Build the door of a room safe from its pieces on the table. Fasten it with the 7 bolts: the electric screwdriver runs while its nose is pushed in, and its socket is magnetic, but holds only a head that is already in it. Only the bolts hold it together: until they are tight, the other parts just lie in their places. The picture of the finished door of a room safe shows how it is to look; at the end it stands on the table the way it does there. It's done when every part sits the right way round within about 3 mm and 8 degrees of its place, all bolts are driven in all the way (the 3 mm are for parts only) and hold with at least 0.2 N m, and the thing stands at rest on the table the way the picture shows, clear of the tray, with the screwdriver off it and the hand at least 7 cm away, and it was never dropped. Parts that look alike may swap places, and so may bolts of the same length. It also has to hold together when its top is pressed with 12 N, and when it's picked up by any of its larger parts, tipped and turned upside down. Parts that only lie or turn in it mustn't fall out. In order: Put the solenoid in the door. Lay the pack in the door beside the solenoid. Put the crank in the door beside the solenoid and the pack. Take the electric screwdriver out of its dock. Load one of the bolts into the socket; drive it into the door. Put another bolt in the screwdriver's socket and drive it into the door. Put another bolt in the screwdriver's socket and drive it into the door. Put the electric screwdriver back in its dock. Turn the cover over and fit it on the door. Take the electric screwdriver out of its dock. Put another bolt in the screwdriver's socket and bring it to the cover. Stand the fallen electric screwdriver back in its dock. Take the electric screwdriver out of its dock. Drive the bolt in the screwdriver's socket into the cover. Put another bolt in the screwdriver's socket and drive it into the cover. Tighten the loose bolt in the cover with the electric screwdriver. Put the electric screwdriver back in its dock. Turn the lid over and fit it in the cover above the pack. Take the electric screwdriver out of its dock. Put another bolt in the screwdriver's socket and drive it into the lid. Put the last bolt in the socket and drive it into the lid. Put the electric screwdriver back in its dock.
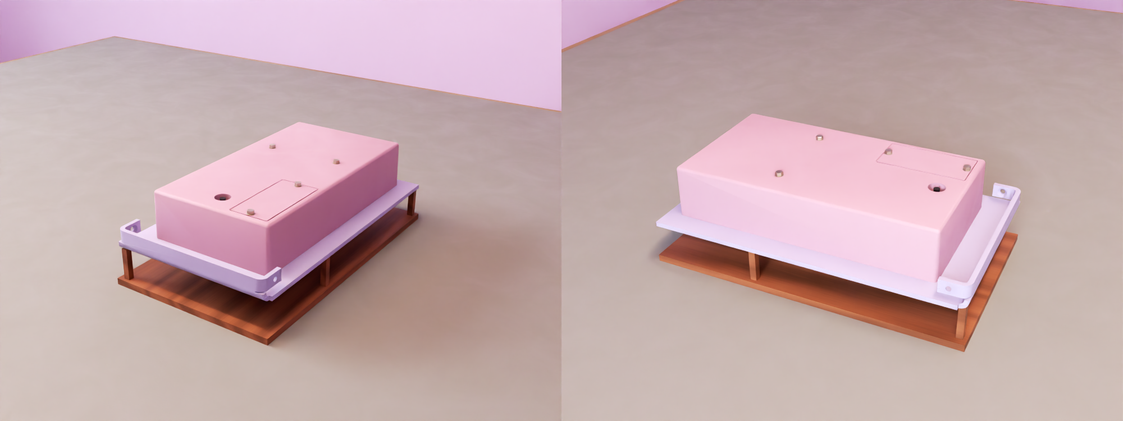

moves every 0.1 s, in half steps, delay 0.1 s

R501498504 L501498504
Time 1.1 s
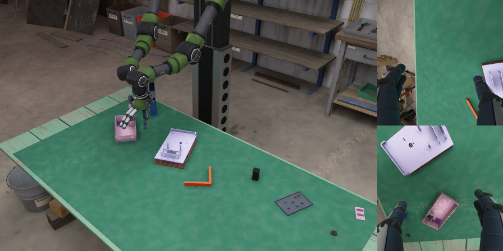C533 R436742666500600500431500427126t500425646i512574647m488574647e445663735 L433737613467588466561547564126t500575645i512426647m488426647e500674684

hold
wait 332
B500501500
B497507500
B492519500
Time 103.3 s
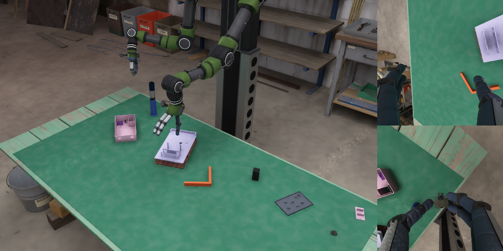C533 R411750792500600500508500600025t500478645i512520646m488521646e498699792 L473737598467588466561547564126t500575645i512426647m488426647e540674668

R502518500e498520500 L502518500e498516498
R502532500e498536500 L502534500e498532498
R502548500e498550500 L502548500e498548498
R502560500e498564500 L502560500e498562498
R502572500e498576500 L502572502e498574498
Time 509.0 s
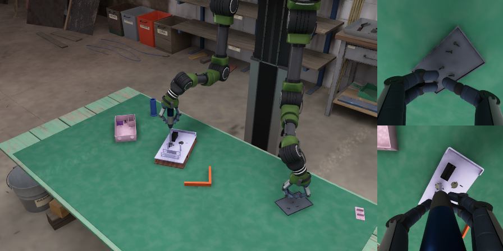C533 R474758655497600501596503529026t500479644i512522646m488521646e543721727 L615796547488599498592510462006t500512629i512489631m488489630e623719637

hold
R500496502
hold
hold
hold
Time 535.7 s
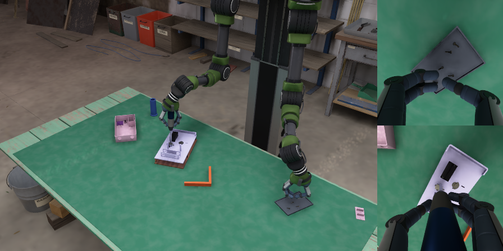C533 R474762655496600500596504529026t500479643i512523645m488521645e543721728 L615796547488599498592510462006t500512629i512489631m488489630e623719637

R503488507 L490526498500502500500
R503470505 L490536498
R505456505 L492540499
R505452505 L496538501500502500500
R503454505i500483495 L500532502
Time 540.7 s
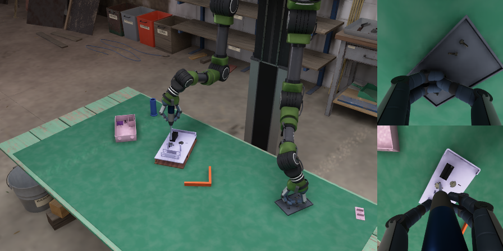C533 R474754655497600501596503529026t500479643i512523646m488521646e543721727 L613805547488599499591510461000t500503628i512497630m488497630e622718634

L500492502
hold
hold
hold
hold
Rt500518494
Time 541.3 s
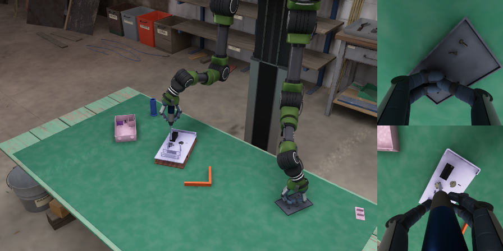C533 R474754655497600501596503529026t500479644i512523646m488521646e543721727 L613804547488599499591510461000t500503628i512497630m488497630e622718634

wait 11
Rt500518493
hold
hold
hold
hold
hold
hold
hold
hold
hold
R500486502500502500500 L502492502500498502500
R500468500498504498500 L499480504499496506500t500496498m500504498
R505448493495510493500 L495472507498490510500
R513434484493516484500 L488472512499484516500
R524428470489524480500 L481476515499478518500t500497498
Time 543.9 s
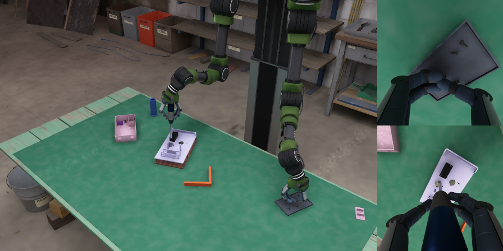C533 R475747654501600498597499523026t500479644i512523646m488521646e541721725 L612801547483598497593515466000t500503628i512497630m488497630e623719636

R532428457488528476500 L479480517500476520500m500503498
R540434444488530474500 L475482516500476520500
R546444437488530474500 L475484516500474522500
R549456431486532473500 L473486517500474522500m500504498
R551468430486532473500 L472486519502474523500
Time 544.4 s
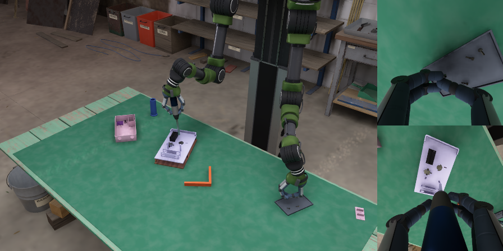C533 R483737643515598489599485506026t500479644i512523646m488521646e535718714 L607798550471596493594527480000t500503628i512497630m488497630e624720640

R553478428486532473500 L472488519502474521500
R556486427486530473500 L473488517502474521500
R556492427486530473500 L473488517505474519500
R556498425486530473500 L473488517505474519500
R556508425486532473500 L472488519507474519500
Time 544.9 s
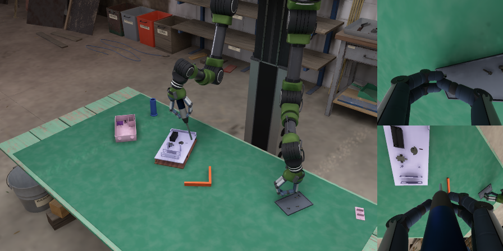C533 R495734626530592474593466486026t500479644i512523646m488521646e532716706 L601796553459591489591541499000t500503628i512497630m488497630e625720643

R556518427486532473500 L470488519507472519500
R555530431486530473500 L470486519507472519500
R550540438486530473500 L470488519507472518500
R542546445488528476500 L470488519507474518500
R534548455490526478500 L470488519507474518500
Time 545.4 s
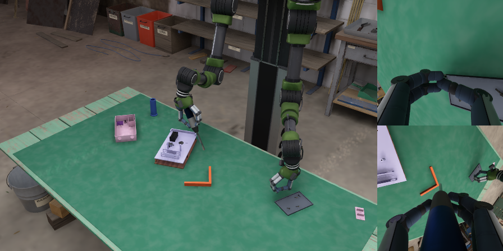C533 R504740614538584461582450473026t500479644i512523646m488521646e533715703 L595794556452586485585550516000t500503628i512497630m488497630e625721645

R529544464491520482500 L470490521509474516500
R523538476494514489500 L470490521511472516500
R515526484495508493500 L470488521511472516500
L470488519511472516500
L470490519512474514500
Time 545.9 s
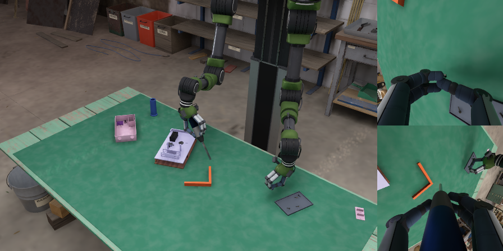C533 R508748608541579454574442467026t500479644i512523646m488521646e534715704 L589792560446582481574557535000t500503628i512497630m488497630e625721647

R502500502 L470490521514474515500
Rm500486496 L468488521514474515500
L468488521514474515500
L468488521514474513500
Rm500486495 L470488521516474513500
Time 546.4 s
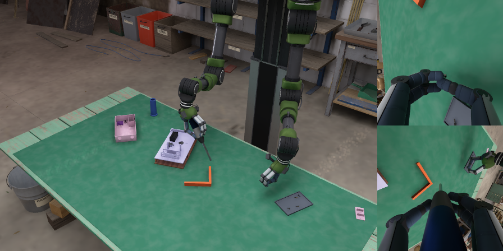C533 R509748608541579454574442467026t500479644i512523646m488521646e534715704 L582790563442578478560559554000t500503628i512497630m488497630e626721649

L470488519516474511500
L470488519518474511500
L468490519518474511500
L468490519518474511500
L468490519519476509500
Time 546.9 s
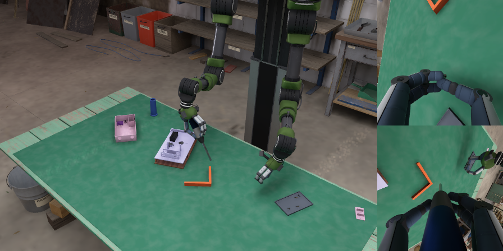C533 R509748608541579454574442467026t500479644i512523646m488521646e534715704 L576788566441577476546556569000t500503628i512497630m488497630e625721650

L470490519521476510500
L470488521521476510500
L468488521523476510500
L468486521521476508500
L466488520523478508500
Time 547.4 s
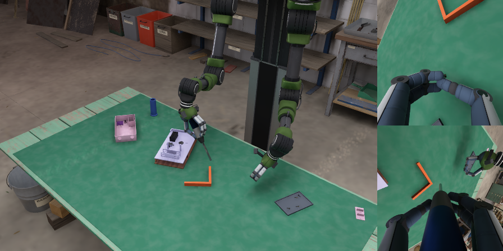C533 R509748608541579454574442467026t500479644i512523646m488521646e534715704 L570786570440577477530548583000t500503628i512497630m488497630e625721649

L466488520523478508500
L466488520523478506500
L466488520525478507500
L466490520525480507500
L466490520525480507500
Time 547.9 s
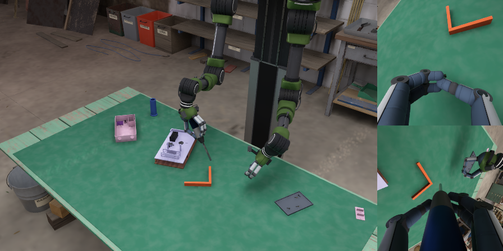C533 R509748608541579454574442467026t500479644i512523646m488521646e534715704 L563784574440578481513533594000t500503628i512497630m488497630e624721648

L466490518526482505500
L466488518526482505500
L466488518528482503500
L468488521528482503500
L470488521528484503500
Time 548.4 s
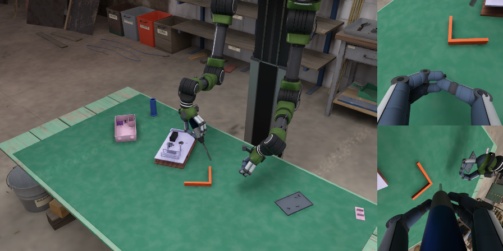C533 R509748608541579454574442467026t500479644i512523646m488521646e534715704 L556782577441579488501515599000t500503628i512497630m488497630e623721645

L470486521528484503500
L470486521530484503500
L468486521530486503500
L466488520530486501500
L466490518530488501500
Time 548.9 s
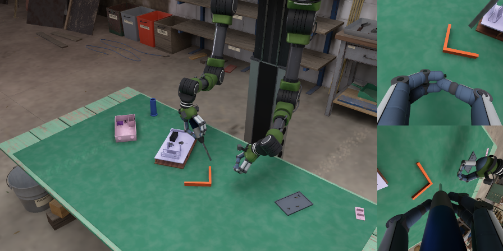C533 R509748608541579454574442467026t500479644i512523646m488521646e534715704 L550780581440580497491498600000t500503628i512497630m488497630e621720643

L466490518530488501500
L466490518530488501500
L466492518531490499500
L466492518533490500500
L466490518533492500500
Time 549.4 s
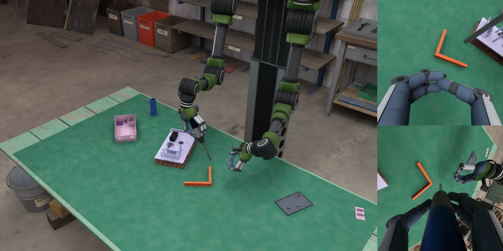C533 R509748608541579454574442467026t500479644i512523646m488521646e534715704 L543779584440579510483475595000t500503628i512497630m488497630e618719638

L466490520533492500500
L464490518531492499500
L464492518531494497500
L466492518531494497500
L466492518531496497500
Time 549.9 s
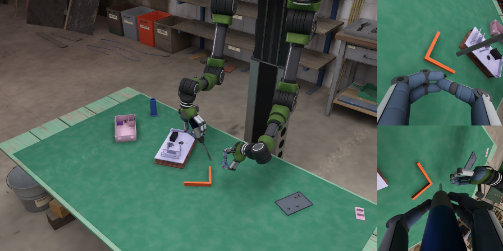C533 R509748608541579454574442467026t500479644i512523646m488521646e534715704 L536777588441577524478455587000t500503628i512497630m488497630e614717632

L469494517529496499500
L473498515525498498500
L477504514518498499500
L481508513513500498500
L486510512
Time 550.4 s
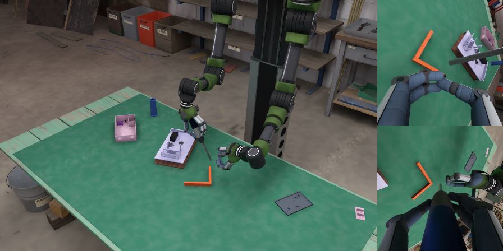C533 R509748608541579454574442467026t500479644i512523646m488521646e534715704 L531777590441573534476444579000t500503628i512497630m488497630e610715627

L490508508
hold
hold
hold
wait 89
L497500504504500503500
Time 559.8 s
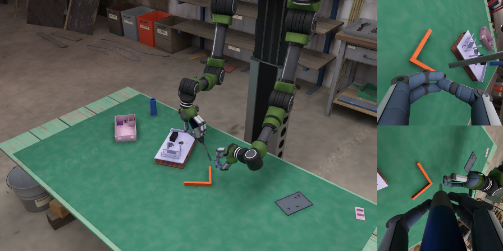C533 R509748608541579454574442467026t500479644i512523646m488521646e534715704 L530779591441573535476443579000t500503628i512497630m488497630e609714626

L494502501509500508500
L490502500514500513500
L488502498518500515500
L488502500518500515500
L490502500516500515500
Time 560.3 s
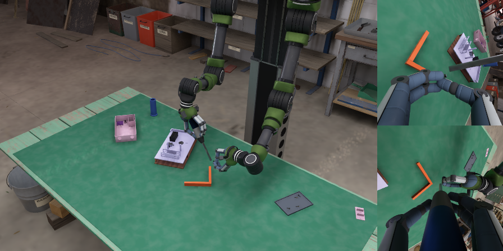C533 R509748608541579454574442467026t500479644i512523646m488521646e534715704 L528779591436565541481435573000t500503628i512497630m488497630e605710619

L489500502512500512500
L489498502509500508500
L489496504505500505500
L491494505
L493494507
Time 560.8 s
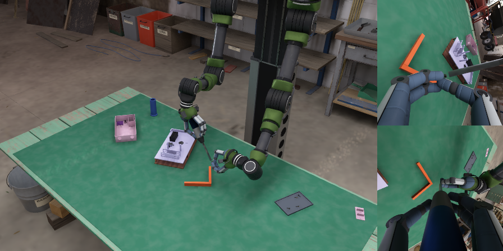C533 R509748608541579454574442467026t500479644i512523646m488521646e534715704 L525779591432558545485429569000t500503628i512497630m488497630e601705612

L495490505
hold
L501494506
L501496506
L501498508
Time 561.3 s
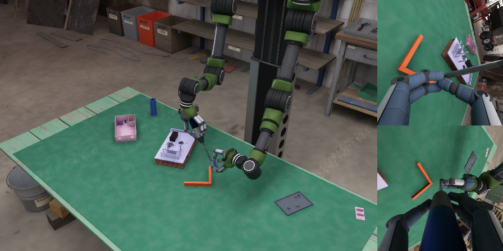C533 R509748608541579454574442467026t500479644i512523646m488520646e534715704 L525779591432558545485429569000t500503628i512497630m488497630e601706614

hold
L499500506
L499500506496502497500
L499498504489502494500
L501496504481504491500
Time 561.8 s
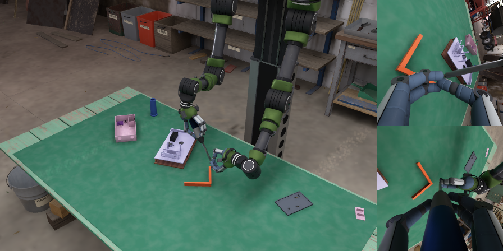C533 R509748608541579454574442467026t500479644i512523646m488520646e534715704 L524779592433560545485431570000t500503628i512497630m488497630e601707615

L502494502475504490500
L502494500473504489500
L502494500473504489500t500490493i500509495m500509495
L500494500479504490500t500492495i500507496m500507496
Lt500499500i500501500m500501500
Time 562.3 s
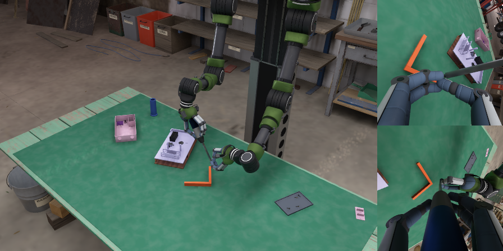C533 R509748608541579454574442467026t500479644i512523646m488520646e534715704 L525779591440572535482445582000t500503628i512497630m488498630e605712623

Lt500501501m500499500
L502498502i500499500
Li500500499
Lt500491494i500508495m500508495
Lt500494496i500506497m500506497
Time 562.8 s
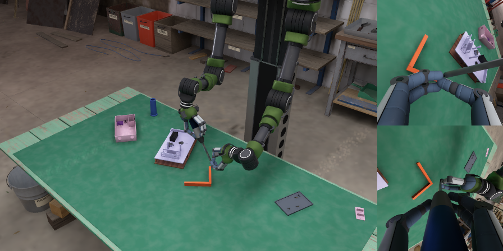C533 R509748608541579454574442467026t500479644i512523646m488520646e534715704 L525779591441573534482446582000t500503628i512497630m488496630e605712624

Lt500501501i500501500m500501500
Lt500502501m500499500
Li500499500
Lt500496497i500504497m500504497
Lt500497499i500503498m500503499
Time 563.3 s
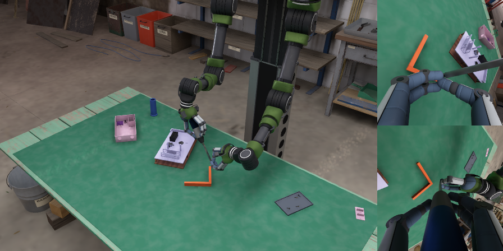C533 R509748608541579454574442467026t500479644i512523646m488520646e534715704 L525779591441573534482446582000t500503628i512497630m488496630e605712624

hold
Lt500501501i500500499m500501500
Lm500500499
Lt500498499i500503499m500503499
Li500504498
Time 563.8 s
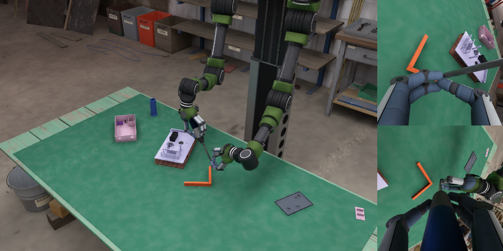C533 R509748608541579454574442467026t500479644i512523646m488520646e534715704 L525779591441573534482446582000t500503629i512496631m488496631e605712624

L500498502500498502500
L500496502497496504500m500503498
L501496504495492505500
L501498504493488507500
L501498504492484509500
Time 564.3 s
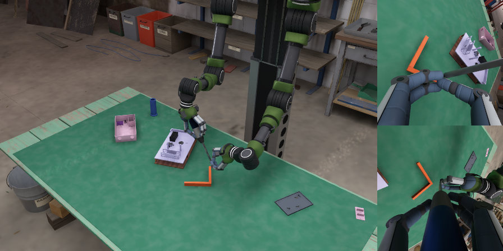C533 R509748608541579454574442467026t500479644i512523646m488520646e534715704 L525779591437572530480448583000t500503628i512497631m488497631e607714626

L501500504492482511500
L501500504490482510500
L501500504490480512500
L501498504490480512500t500502501i500499500m500499500
L501498504490480512500
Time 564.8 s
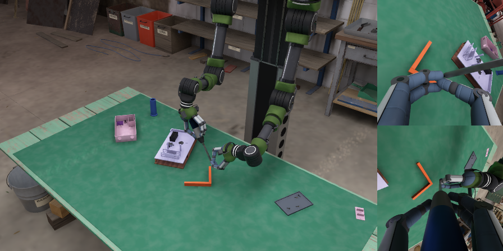C533 R509748608541579454574442467026t500479644i512523646m488520646e534715704 L525779591430569519474451583000t500503629i512497631m488496631e613717634

L501498504490480512500t500498498i500503498m500503498
L501500506490480512500t500497498
L501500504490482510500
L499498504490484510500
L500498502492486509500
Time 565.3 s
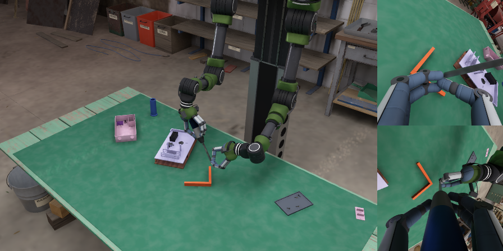C533 R509748608541579454574442467026t500479644i512523646m488520646e534715704 L524779591423564505467454582000t500503628i512497631m488497630e618720642

L499498504495490507500
hold
L502498502
hold
hold
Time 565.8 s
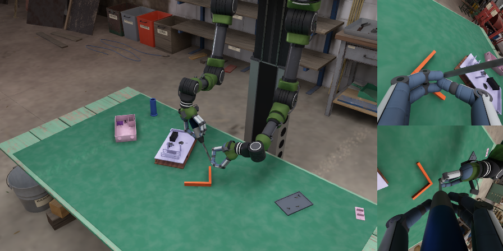C533 R509748608541579454574442467026t500479644i512523646m488520646e534715704 L524779591421562500465455582000t500503628i512497631m488497630e619720644

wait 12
L500498502498498502500
L500498502498496502500
L499498504495492505500
L501498504495488507500
L499498504492484509500
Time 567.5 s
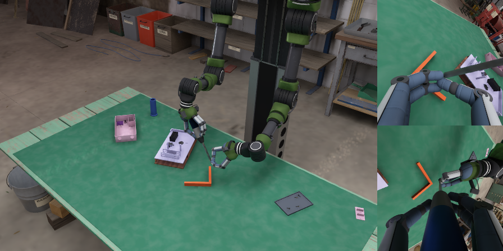C533 R509748608541579454574442467026t500479644i512523646m488520646e534715704 L524779591421561497463455582000t500503628i512497631m488497630e620720646

L499498504490482510500
L499498504490482510500
L499498504490482512500
L499500504490480512500
L500500502490480512500
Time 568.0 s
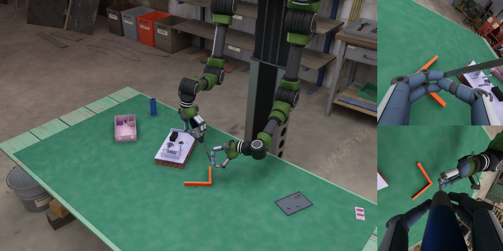C533 R509748608541579454574442467026t500479644i512523646m488520646e534715704 L524779591418555484457457579000t500503628i512497631m488497630e624721652

L499500504490480512500
L499498504490480512500
L499498504490482510500
L500500502490482510500
L500500502492486509500
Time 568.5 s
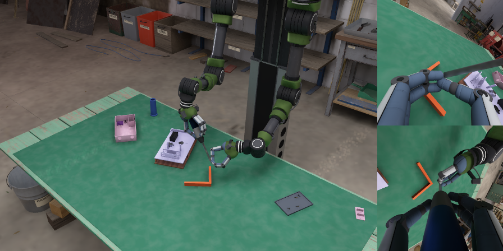C533 R509748608541579454574442467026t500479644i512523646m488520646e534715704 L524779591417546470450459576000t500503628i512497631m488497630e627721656

L500502502495490507500
L502502502497494504500
hold
Rm500487496 L502500502
hold
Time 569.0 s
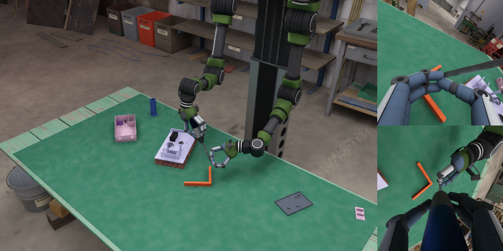C533 R509748608541579454574442467026t500479644i512523646m488520646e534715704 L524779591417543464447459574000t500503628i512497630m488497630e628721657

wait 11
L500498502498498502500
L500498502497496504500
L501498504495492505500
L501498504495488507500
L501498504492484509500
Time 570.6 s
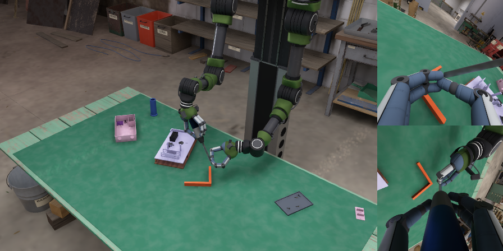C533 R509748608541579454574442467026t500479644i512523646m488521646e534715704 L523779591417541461446459574000t500503628i512497630m488497630e628721658

L500498502490482510500
L500498502490480512500
L500500502490480512500
L500500502490480512500
L502500502490480512500t500501501i500500499m500500499
